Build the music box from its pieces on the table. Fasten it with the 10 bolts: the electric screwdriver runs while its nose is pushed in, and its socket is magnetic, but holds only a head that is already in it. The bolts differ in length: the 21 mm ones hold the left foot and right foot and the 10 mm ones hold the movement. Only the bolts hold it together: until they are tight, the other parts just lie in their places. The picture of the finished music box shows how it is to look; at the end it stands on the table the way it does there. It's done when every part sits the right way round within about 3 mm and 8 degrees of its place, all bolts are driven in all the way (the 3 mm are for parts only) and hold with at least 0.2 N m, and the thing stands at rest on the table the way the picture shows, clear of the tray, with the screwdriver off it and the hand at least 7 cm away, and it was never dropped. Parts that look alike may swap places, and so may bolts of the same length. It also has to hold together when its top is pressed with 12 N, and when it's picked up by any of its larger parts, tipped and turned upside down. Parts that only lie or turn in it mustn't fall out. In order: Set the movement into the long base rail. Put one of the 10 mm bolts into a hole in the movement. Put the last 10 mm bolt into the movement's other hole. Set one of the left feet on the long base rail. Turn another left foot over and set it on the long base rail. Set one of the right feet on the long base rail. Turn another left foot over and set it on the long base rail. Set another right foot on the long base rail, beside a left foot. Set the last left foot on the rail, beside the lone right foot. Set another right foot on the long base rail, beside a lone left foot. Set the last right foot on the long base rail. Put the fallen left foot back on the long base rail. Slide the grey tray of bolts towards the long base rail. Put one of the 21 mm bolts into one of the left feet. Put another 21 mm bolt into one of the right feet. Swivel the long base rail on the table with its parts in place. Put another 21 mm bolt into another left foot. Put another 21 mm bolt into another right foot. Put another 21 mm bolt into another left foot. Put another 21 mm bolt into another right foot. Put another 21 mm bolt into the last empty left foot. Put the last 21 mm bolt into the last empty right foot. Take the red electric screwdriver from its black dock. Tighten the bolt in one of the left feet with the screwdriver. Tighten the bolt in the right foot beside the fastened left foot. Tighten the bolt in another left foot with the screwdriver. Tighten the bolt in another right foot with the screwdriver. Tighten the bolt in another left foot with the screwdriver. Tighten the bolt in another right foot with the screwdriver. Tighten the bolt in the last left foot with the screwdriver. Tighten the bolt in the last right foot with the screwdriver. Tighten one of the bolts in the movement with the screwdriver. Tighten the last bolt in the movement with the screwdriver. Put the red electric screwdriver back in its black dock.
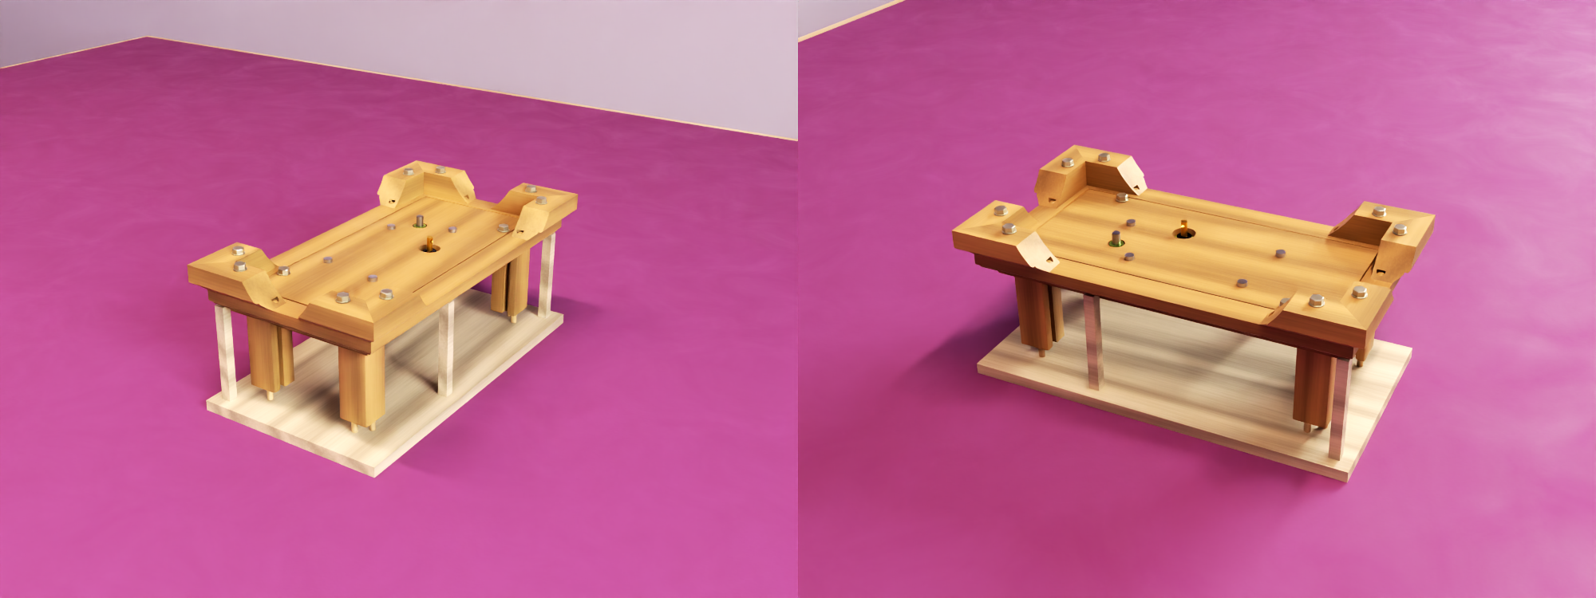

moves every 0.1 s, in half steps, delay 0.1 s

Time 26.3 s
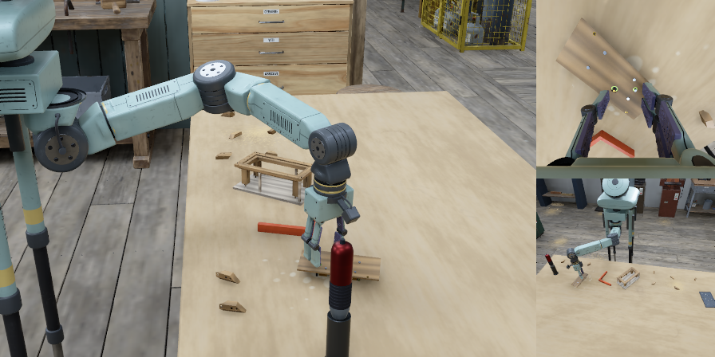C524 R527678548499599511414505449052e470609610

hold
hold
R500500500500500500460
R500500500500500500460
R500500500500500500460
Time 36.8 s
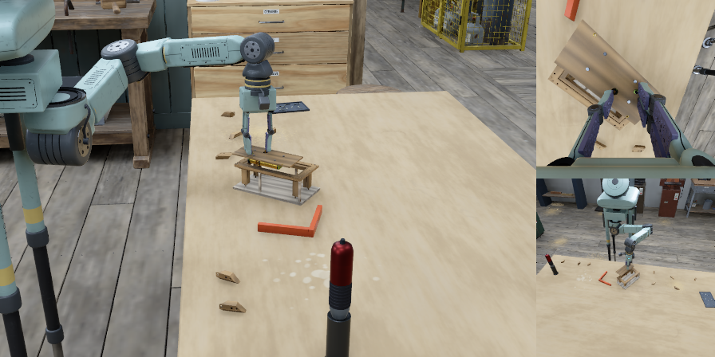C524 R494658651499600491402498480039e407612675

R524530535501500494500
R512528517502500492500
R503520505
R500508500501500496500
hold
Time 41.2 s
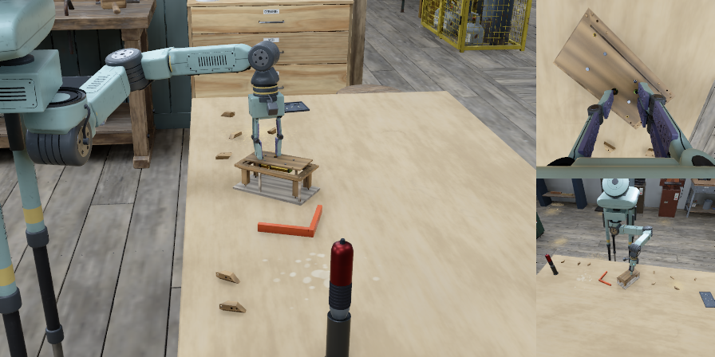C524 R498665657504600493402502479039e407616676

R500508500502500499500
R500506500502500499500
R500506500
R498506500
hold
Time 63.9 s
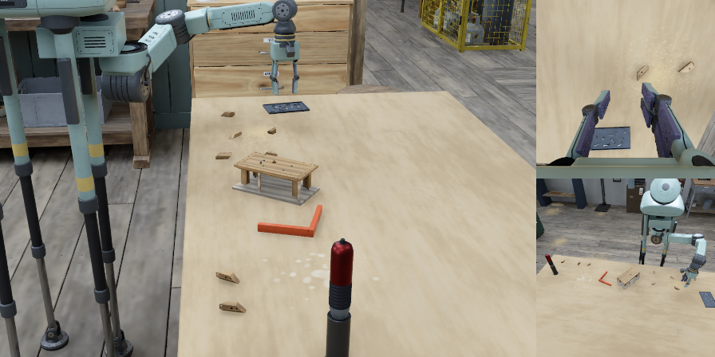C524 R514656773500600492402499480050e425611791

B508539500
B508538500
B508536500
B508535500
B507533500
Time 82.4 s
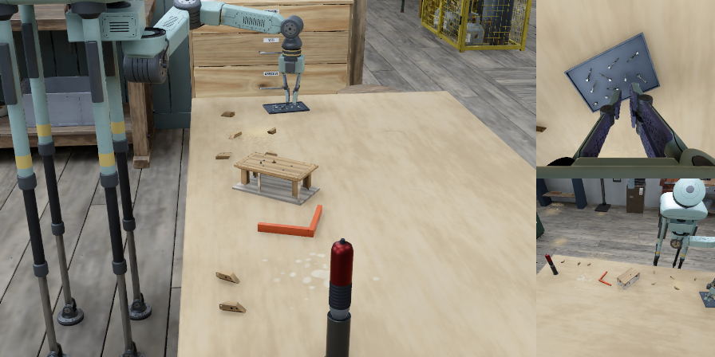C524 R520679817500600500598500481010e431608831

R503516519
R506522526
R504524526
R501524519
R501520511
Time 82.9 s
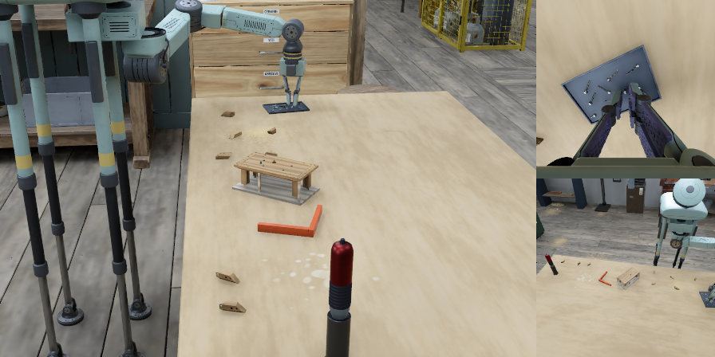C524 R521684823500600499598500481010e432611832

R501514502
R500508500
R500504500
hold
R500504500500500500495
R500504500500500500495
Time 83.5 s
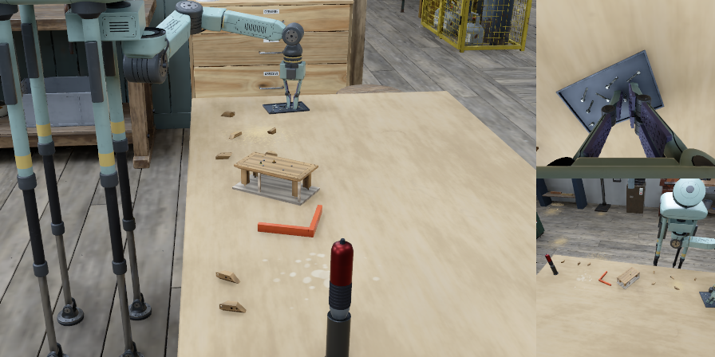C524 R521686823500600500598500482010e432612832

R500504500500500500495
hold
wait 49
R500500500
R498490500
R497474495500502500500
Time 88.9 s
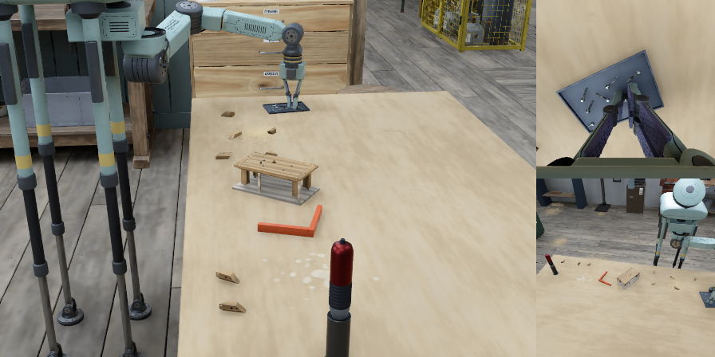C524 R521686823500600500598500482006e432612832

R495456478500508500500
R493448455500514500500
R491452430500522500500
R491456413500528500500
R490462402500530500500
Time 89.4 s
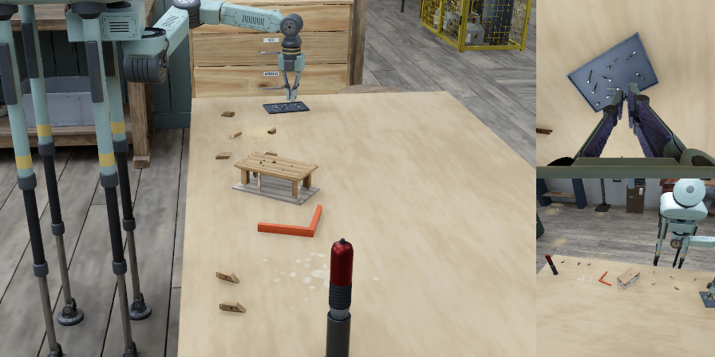C524 R519675813500600500595500470006e431605831

R491466399500530502500
R492466401500530502500
R494466402500530500500e528492486
R493468403498530500500e534518494
R494468402498530501500e541520492
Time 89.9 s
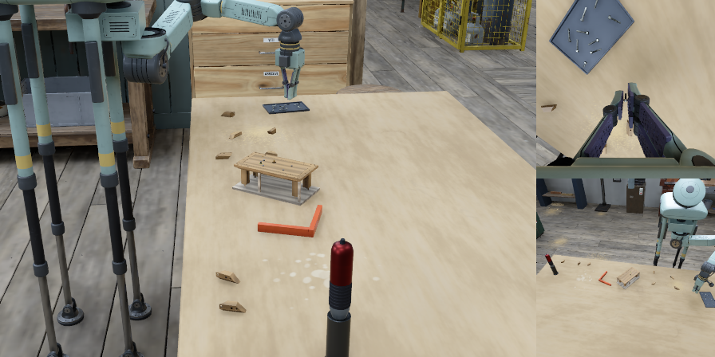C524 R517666787501600501583500445006e437602828

R492470401500530502500
R488472400500530502500
R491472405498530500500
R493474403498532500500
R494484402500532500500
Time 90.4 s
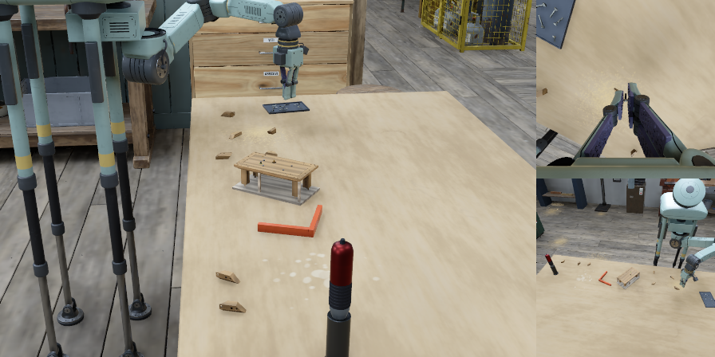C524 R515658761501600500565500424006e449599821

R493490397500532500500
R493494397500530502500
R490494401498530501500e561500454
R491494397498532500500
R494498400498532500500
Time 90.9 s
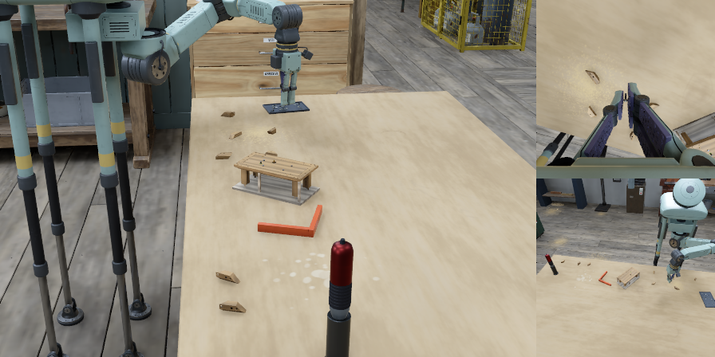C524 R512655734500600500541500409006e465597808

R494504400500532500500
R491508397500532500500
R491508399498532500500
R490506401498532500500
R489508398498532500500
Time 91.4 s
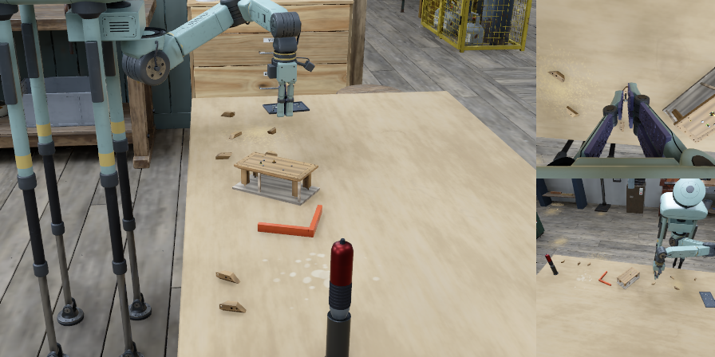C524 R510656708500600500513500401006e480597790

R490510394500532500500e548514415
R488510394500532500500
R486510393498532500500
R485508395498532500500
R488508400498530500500
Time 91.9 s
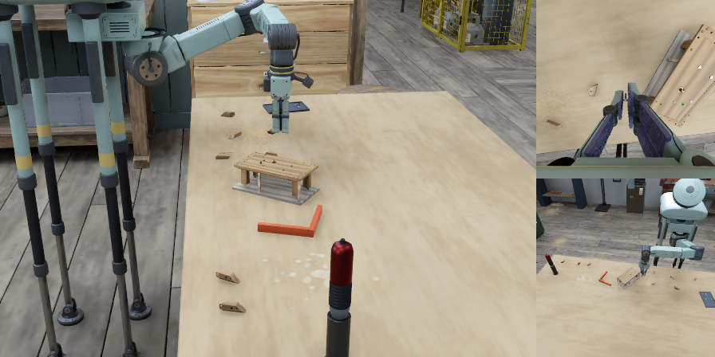C524 R506659680499600500484500401006e490600766

R491508399499532498500
R492510399499532498500
R493510397498532500500
R492508399498530500500
R491506405498530500500
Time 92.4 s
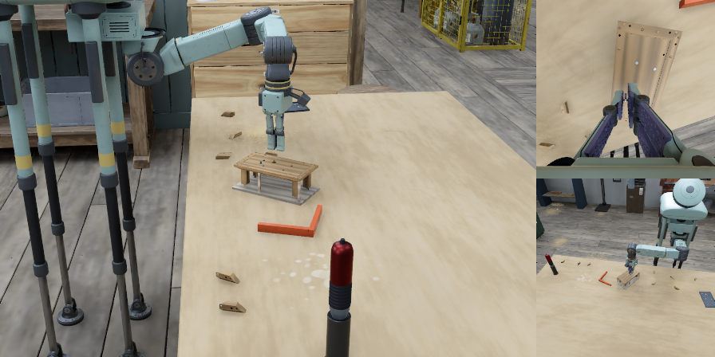C524 R504661654499600500456500410006e493604741

R491508413498528500500
R494516443499518498500
R499524473499508498500
R501518494
hold
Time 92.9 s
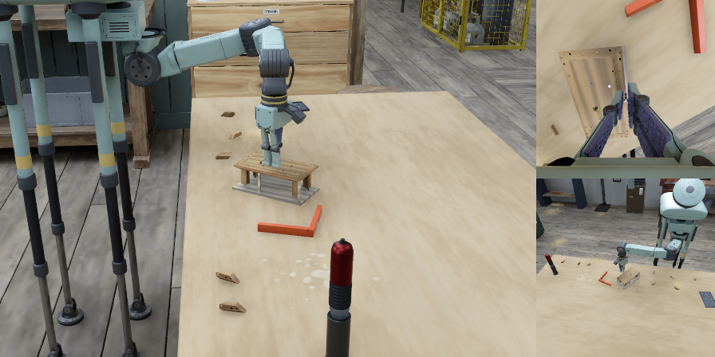C524 R502665638500600500442500419006e492607728

hold
hold
R502500500
hold
hold
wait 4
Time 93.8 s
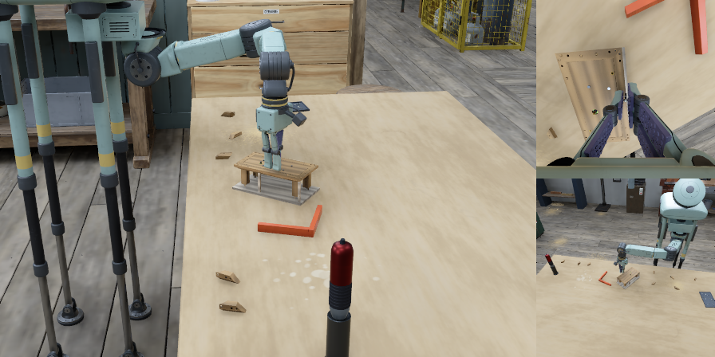C524 R502665638500600500442500419006e492607728

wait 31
R500504502
R501510502500502500500
R503516503
R503516503500502500500
R501514504500502500500
R501510502
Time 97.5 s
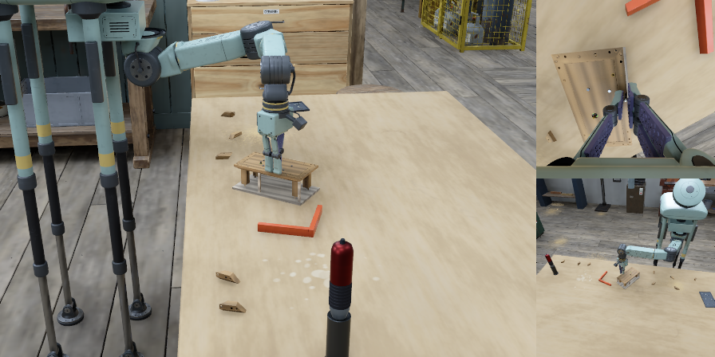C524 R503669639500600500441500419006e493609729

hold
hold
R500502500
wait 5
R500500500500500500508
hold
hold
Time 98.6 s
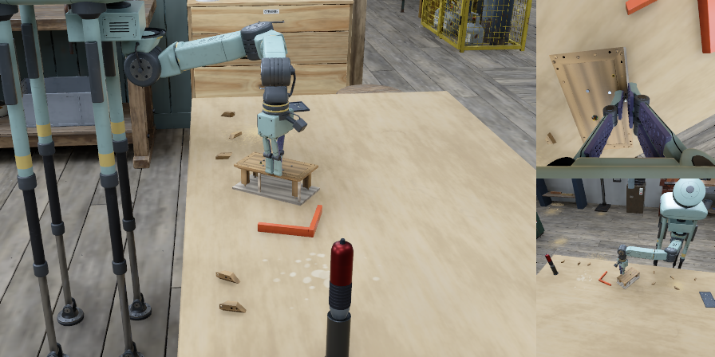C524 R503669639500600500441500420008e493609729

R500502500
R500502500
R500500500497498495500
R498496500494496490500
R498494500488492483500
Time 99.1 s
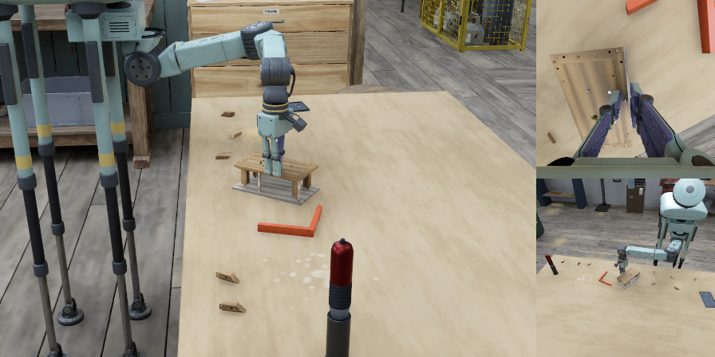C524 R503669639503600498441500419014e493608730

R500494500484490475500
R500496502479488470500
R497498503477490467500e498480541
R495498503480494466500
R495500503480498466500e501494529
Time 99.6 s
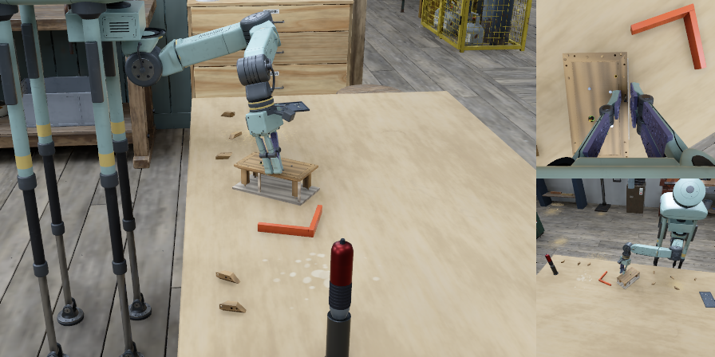C524 R502668639527595484449500414014e493603740

R495500503480498466500e506514526
R496500501480500466500
R498502501480500466500
R495502503480500464500
R495502505480500464500
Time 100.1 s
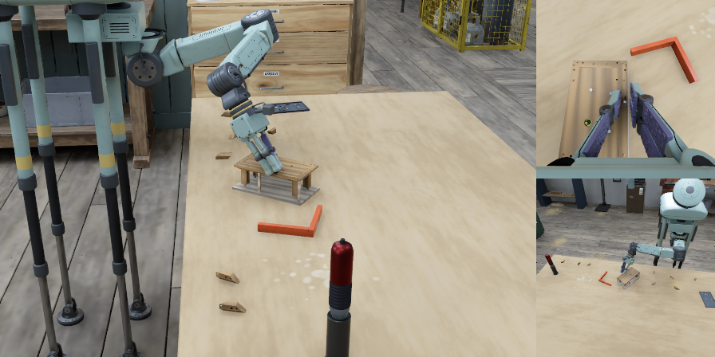C524 R501668640555577468449500414014e493603745

R495502503482500466500
R495504503480500466500
R496504501480500466500
R496504501482500466500
R496504501483500469500
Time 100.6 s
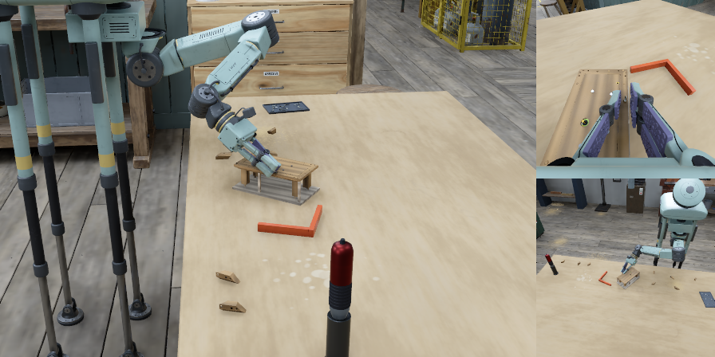C524 R500669641574550456449500414014e494607742

R496504501487500478500e502512476
R497504497e497494481
R499504498
hold
hold
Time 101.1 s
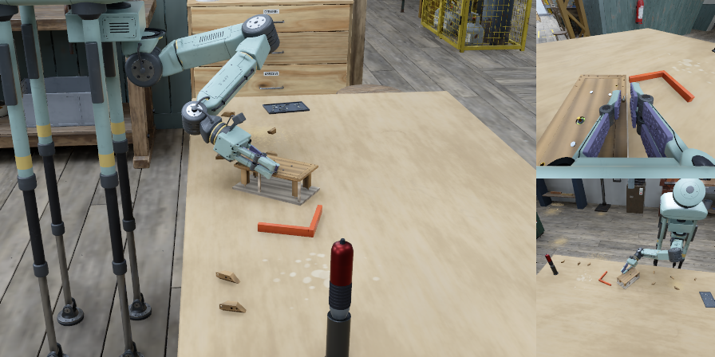C524 R499670640580537453449500414014e494607738

R500502500500500500486
hold
hold
hold
hold
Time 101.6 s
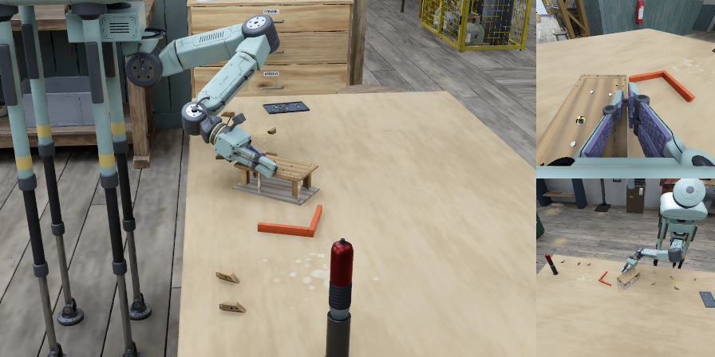C524 R499670641580537453449500414006e494607738

hold
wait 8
R500500500
R500492500
R500484502501500502500
R504474501506500510500
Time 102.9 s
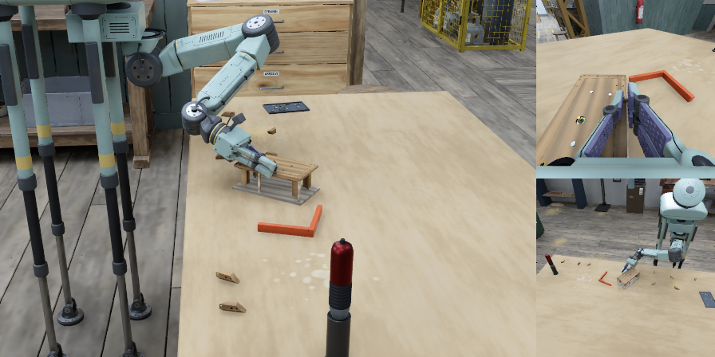C524 R499669640580537453449500414006e494606739

R509470498512500519500
R517476496519500530500e498484532
R520488495523500539500e504504532
R522498495524500545500
R522500495526500546500
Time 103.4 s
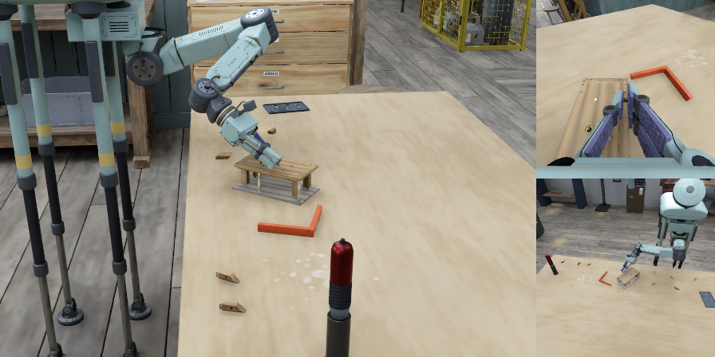C524 R502664640568562460449500414006e493604746

R520498493526500546500
R518498492526500546500
R520500495526500546500
R519498497526500544500
R519496497526500544500
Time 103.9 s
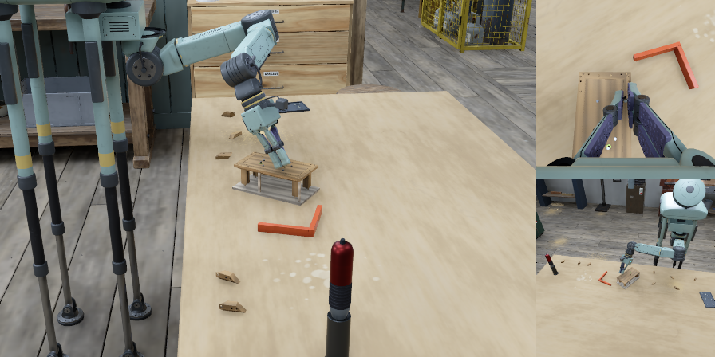C524 R508664638536591479449500414006e494605740

R518494494524500543500
R518498494524500543500
R518502494525500541500
R513510497518500527500
R506516500
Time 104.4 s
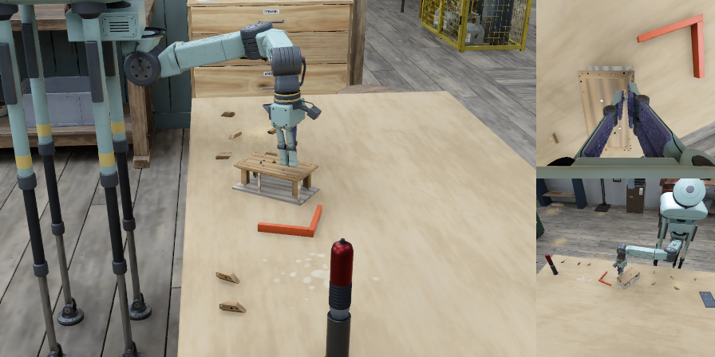C524 R513663637498600501449500414006e492611723

R502512500502498500500
R502506500
R502502500500500500500
hold
hold
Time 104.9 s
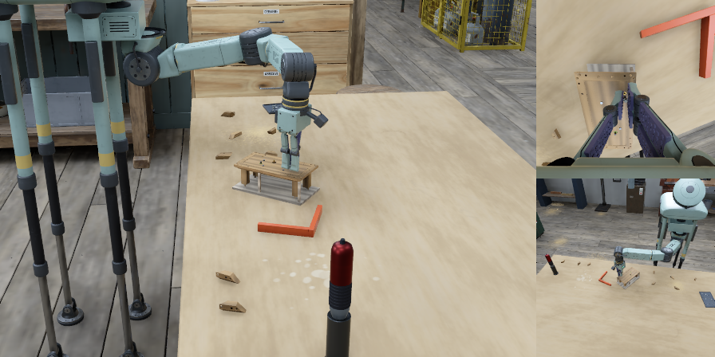C524 R513665637496600502449500414006e492612723

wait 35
R500504500
R502510499
R504512499
R502510500
R500506502
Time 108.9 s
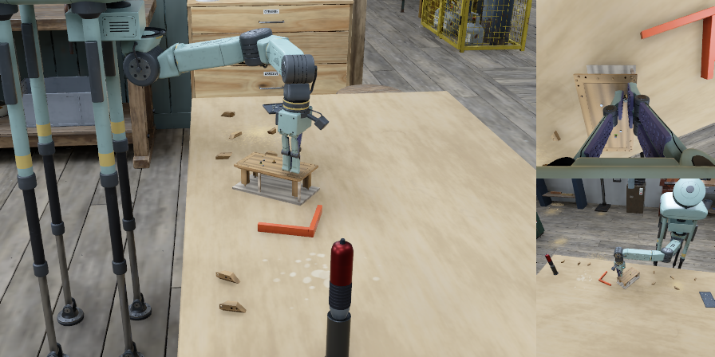C524 R514667637496600502449500414006e492613723

R498504501
R498504501
hold
R498506500
R500508500
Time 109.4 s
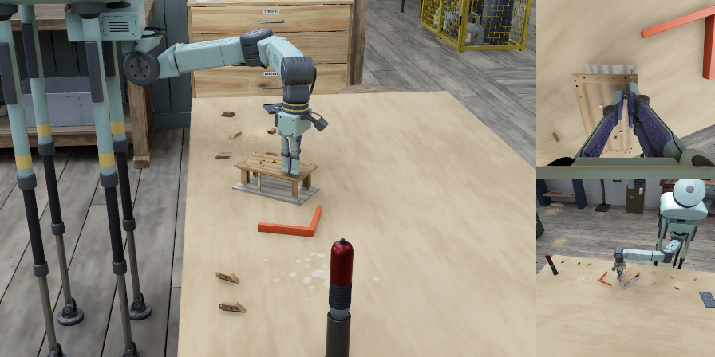C524 R513668637497600502449500414006e492613723

hold
R502502500
hold
hold
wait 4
R500500500500500500514
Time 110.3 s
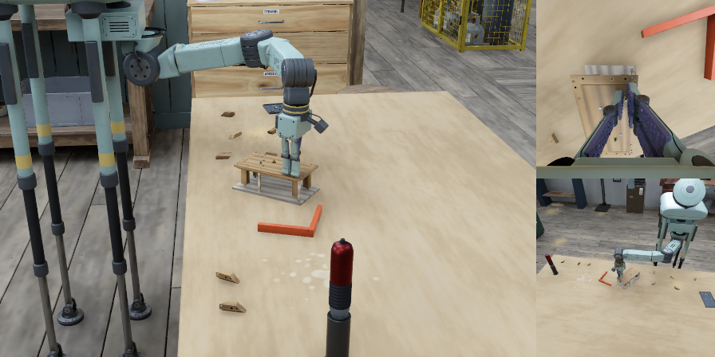C524 R513669637496600502449500414006e492613723

R500500500500500500505
hold
hold
R500500500500500500505
R500494500
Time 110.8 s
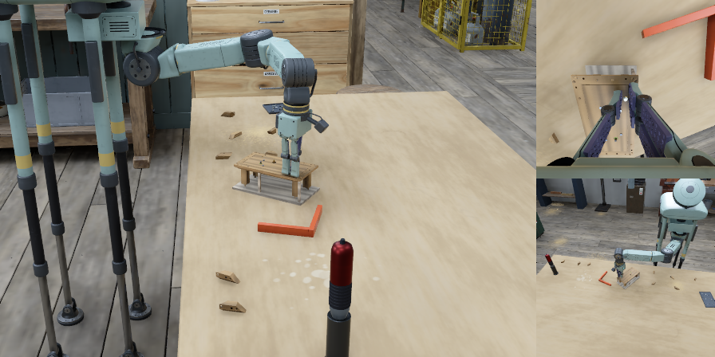C524 R513669637496600502449500414011e492613723

R499486498
R500476498
R502470499
R502470500
R500478502
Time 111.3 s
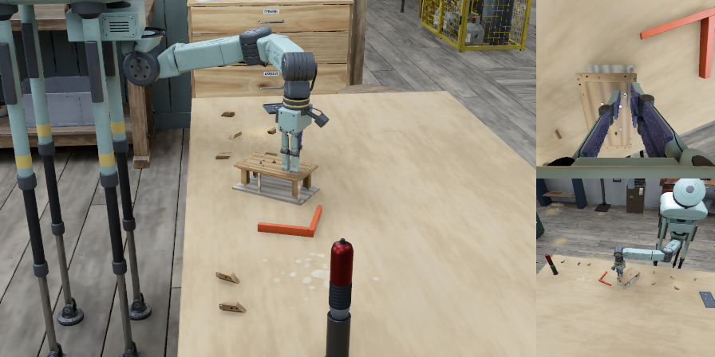C524 R514663637496600502449500414016e492610722

R500486502
hold
hold
hold
hold
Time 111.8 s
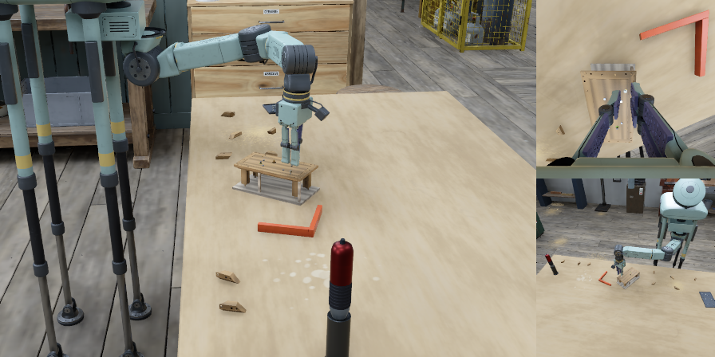C524 R514661637496600502449500414016e491610722

hold
hold
hold
hold
hold
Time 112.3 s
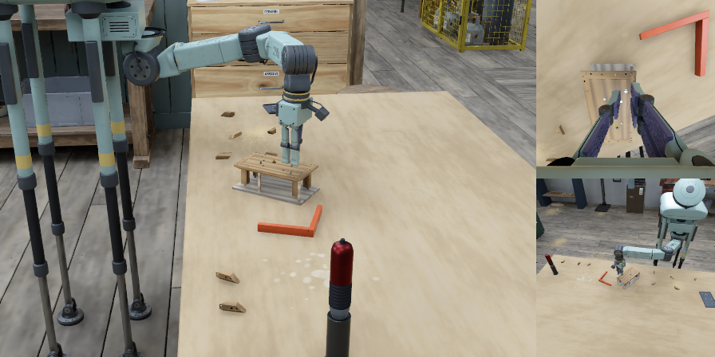C524 R514661637496600502449500414016e491610722

hold
hold
hold
hold
hold
